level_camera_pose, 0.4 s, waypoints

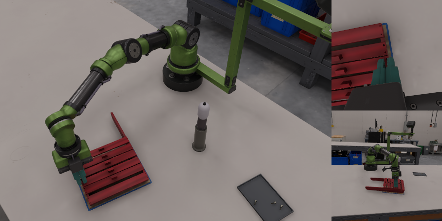R -255 839 513, 7 99 -12, -89 1 -46, 5. Camera 910, 0 73 68, 100 0 0
R436710378507599488411501454005

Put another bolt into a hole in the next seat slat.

R436710378507599488411501454000
